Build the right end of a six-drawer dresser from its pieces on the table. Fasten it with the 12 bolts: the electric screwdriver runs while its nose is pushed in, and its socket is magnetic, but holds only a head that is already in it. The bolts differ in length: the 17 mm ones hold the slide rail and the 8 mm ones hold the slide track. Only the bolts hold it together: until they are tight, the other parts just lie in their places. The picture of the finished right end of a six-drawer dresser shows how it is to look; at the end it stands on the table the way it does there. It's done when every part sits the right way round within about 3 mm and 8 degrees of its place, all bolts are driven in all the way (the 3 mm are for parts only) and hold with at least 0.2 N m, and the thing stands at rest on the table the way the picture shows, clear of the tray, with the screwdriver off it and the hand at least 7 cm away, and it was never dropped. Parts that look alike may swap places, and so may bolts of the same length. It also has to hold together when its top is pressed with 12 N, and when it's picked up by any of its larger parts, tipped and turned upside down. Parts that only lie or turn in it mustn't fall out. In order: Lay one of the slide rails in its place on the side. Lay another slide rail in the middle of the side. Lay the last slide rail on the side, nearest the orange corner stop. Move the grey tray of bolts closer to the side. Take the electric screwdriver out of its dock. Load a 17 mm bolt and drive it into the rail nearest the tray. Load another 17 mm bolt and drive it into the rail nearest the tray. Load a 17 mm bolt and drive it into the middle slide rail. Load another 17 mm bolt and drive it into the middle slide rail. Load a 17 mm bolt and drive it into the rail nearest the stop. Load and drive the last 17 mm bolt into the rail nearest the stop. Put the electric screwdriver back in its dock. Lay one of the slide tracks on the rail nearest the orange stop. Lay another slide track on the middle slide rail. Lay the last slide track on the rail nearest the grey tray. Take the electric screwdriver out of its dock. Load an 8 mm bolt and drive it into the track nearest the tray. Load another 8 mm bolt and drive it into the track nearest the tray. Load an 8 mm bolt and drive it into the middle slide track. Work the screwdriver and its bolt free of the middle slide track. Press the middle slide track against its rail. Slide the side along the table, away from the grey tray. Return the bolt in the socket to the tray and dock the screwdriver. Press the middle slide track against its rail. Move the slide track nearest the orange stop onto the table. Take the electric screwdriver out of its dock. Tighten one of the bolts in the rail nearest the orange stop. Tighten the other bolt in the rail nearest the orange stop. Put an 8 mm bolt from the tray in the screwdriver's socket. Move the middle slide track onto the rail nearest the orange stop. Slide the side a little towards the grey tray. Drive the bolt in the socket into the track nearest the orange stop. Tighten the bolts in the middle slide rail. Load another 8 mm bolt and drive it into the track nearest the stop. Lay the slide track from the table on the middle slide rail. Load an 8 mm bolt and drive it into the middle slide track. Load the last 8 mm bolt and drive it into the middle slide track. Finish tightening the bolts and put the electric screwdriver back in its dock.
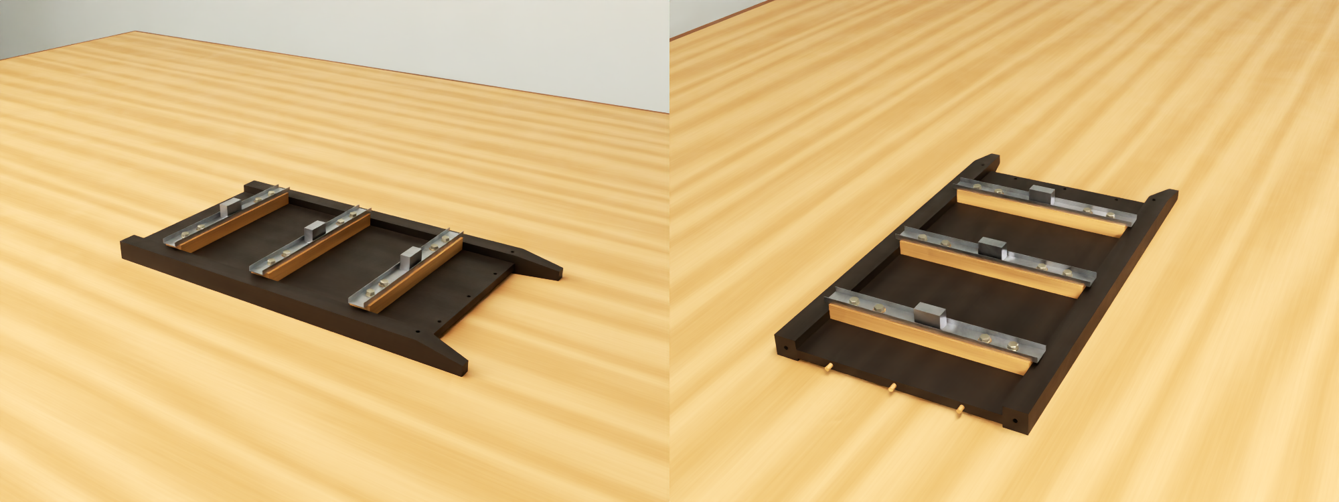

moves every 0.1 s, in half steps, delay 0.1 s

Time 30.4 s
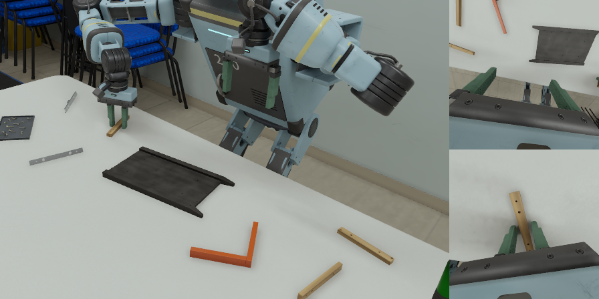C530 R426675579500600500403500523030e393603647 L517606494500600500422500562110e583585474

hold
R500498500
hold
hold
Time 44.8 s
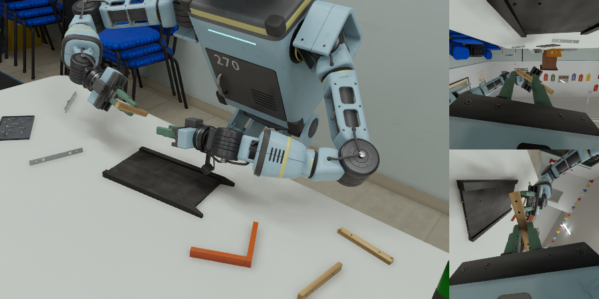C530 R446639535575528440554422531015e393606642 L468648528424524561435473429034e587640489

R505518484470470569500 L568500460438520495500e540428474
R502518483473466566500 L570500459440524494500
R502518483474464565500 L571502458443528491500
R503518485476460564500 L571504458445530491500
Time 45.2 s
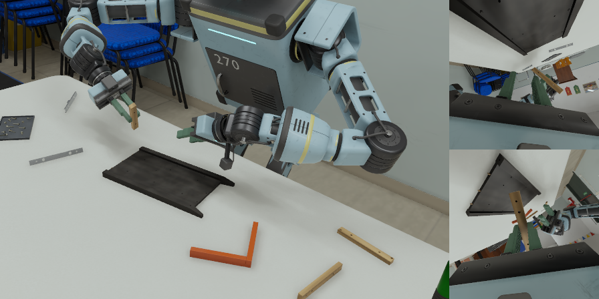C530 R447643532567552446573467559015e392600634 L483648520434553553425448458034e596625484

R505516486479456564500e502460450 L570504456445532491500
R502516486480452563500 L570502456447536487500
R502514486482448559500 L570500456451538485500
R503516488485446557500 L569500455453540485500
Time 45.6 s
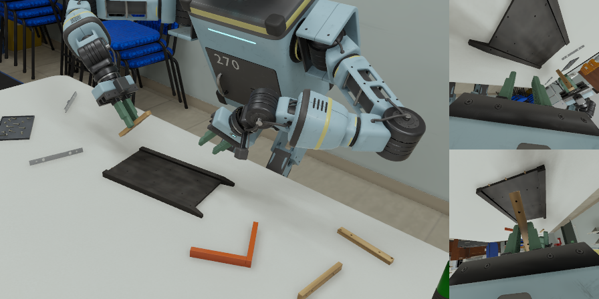C530 R448647529553572455555511583015e392592624 L498649510449576541416445499034e603615482

R503516488489444554500e515466441 L571500451454542483500
R501516489493440553500 L572498452457544480500
R500514487496438551500 L570496454460546478500
R500516487497436548500 L569496455463546475500
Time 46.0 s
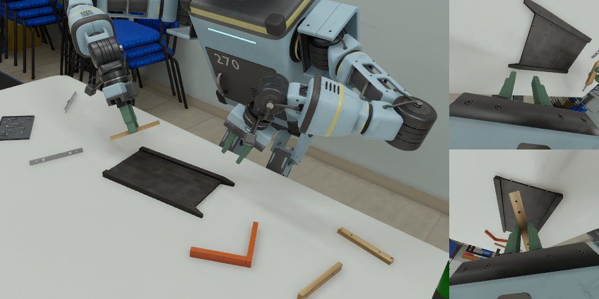C530 R448650526537587468506532594015e395586612 L514649500470592524417462541034e607608482

R500514487500436546500 L566494454468546474500
R503514488505434542500e533474434 L561496458472544474500
R500512487509432541500 L550496467479534479500e503484498
R499512488511432537500 L536496478485524484500
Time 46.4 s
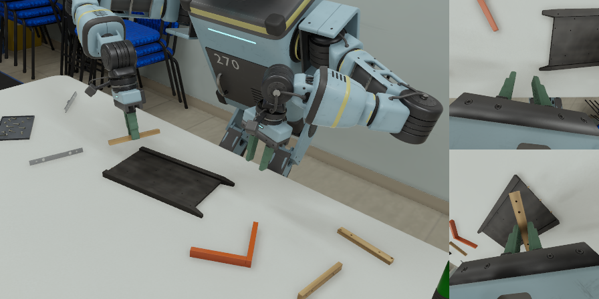C530 R448654523518597481451525583015e401582598 L528648490493600506433490573034e608605482

R500520490513438530500 L517496489
R501534492513450523500
R501548494508470514500
R500554500503488508500
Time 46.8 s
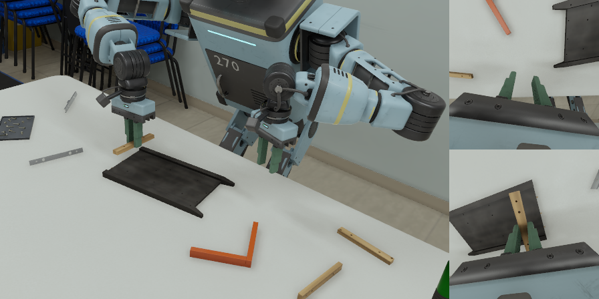C530 R448658521501600494416503554015e409581586 L533647487500600500441500580034e609603482

R500550503
R501540502
R500520500
L500500500500502500500
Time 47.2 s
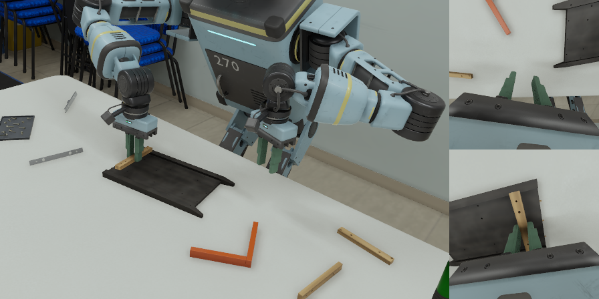C530 R448669521497600496413500549015e410586583 L533647487500600500440500580034e609603482

hold
hold
hold
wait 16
R500502500e502494499
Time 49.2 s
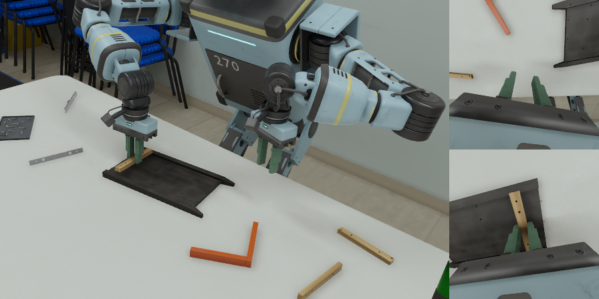C530 R448669521497600496413500549015e410587583 L533647487500600500441500581034e609603482

R503504500
R504508502500498500500
R503508500 L500500500
R502508499
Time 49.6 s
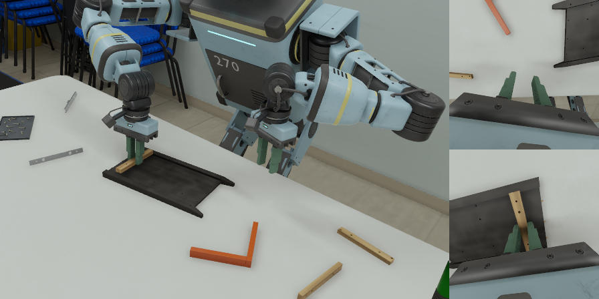C530 R448670521498600496413500548015e410586583 L533647487500600500441500581034e609603482

R502504499
R501500502
R502498503
hold
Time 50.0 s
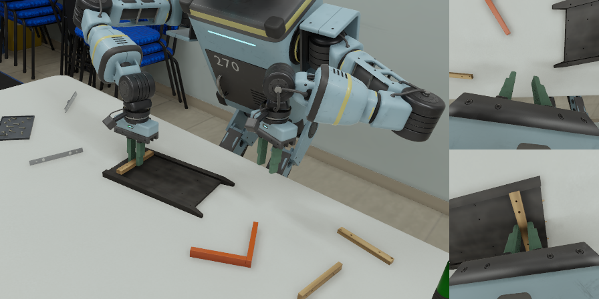C530 R449671521498600496413500548015e411587583 L533647487500600500441500581034e609603482

R503502500503500498500
R503504500505500496500
R501506502506500495500
R501506502505500496500
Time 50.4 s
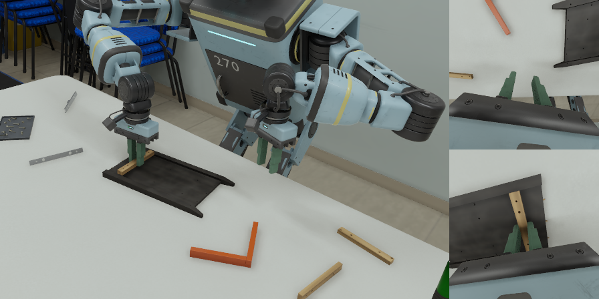C530 R449672521499600498413500548015e411587582 L533647487500600500441500581034e609603482

R500506500
R500506500
R500506500
R499506498
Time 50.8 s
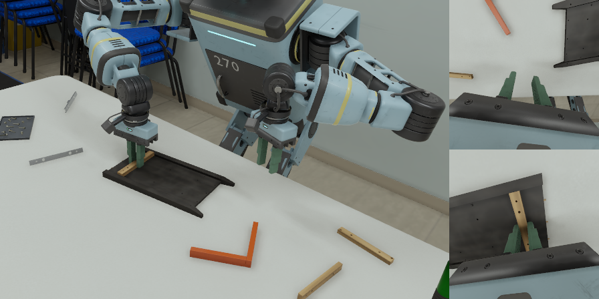C530 R449673521500600499413501549015e411589582 L533647487500600500441500581034e609603482

R500508500
R500510500
hold
hold
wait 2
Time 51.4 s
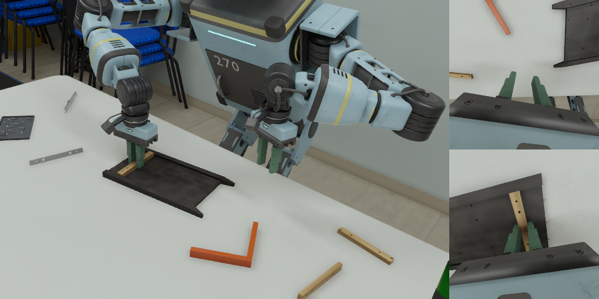C530 R449673521500600500413500549015e411589582 L533647487500600500441500581034e609603482

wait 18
R502508499500500500517
R502504499
R498500501
hold
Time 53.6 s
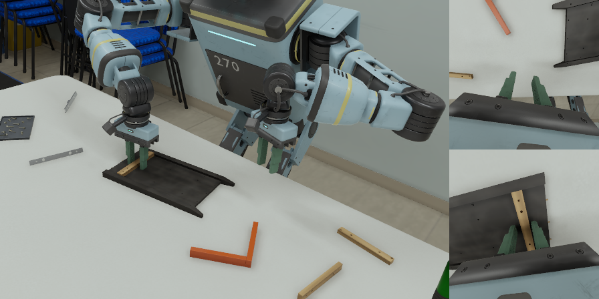C530 R450673521500600500413500549032e411589581 L533647487500600500441500581034e609603482

R498494501
R500476500
R499456498
R499448498
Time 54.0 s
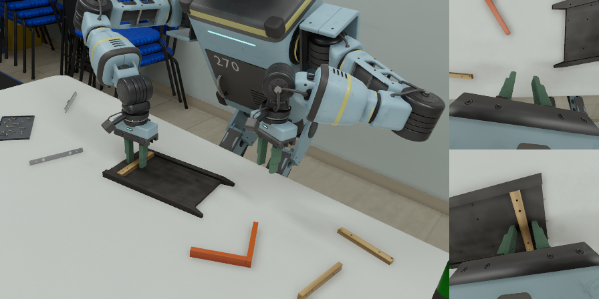C530 R449671521500600500413500549032e411588582 L533647487500600500441500581034e609603482

R500452500
R498474501
R498492501
R500500500
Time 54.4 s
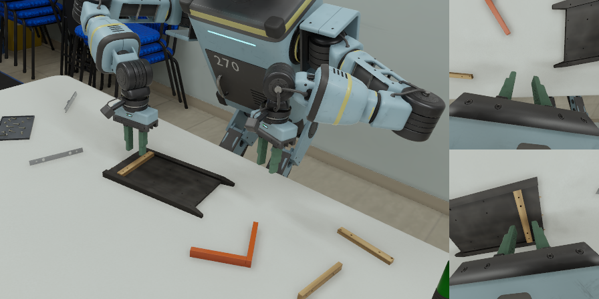C530 R449662521500600500413500549032e410583584 L533647487500600500441500581034e609603482

hold
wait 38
L500500500500500500540
L504504489500498500540
L511510471500496500540
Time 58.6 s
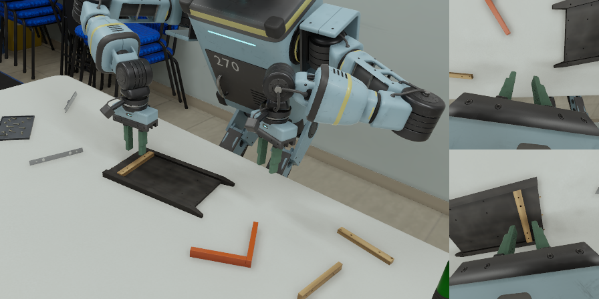C530 R449662521500600500413500549032e410583584 L533647487500600500441500581034e609603482

L519518450500496500535
L525524430500494500500
L529524420500494500500
L534522416500492500500
